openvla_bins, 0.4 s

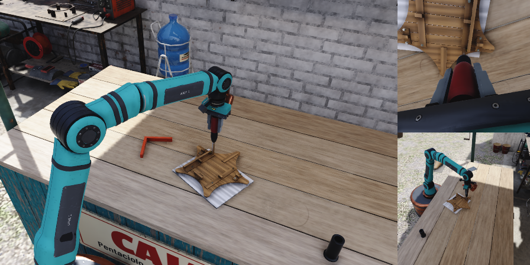R 66 -20 1347, -3 80 60, -88 -31 37, 34. Base. Camera 1732, 2 -79 -61

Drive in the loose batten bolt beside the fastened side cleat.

128 128 128 128 128 128 56 128 128 128
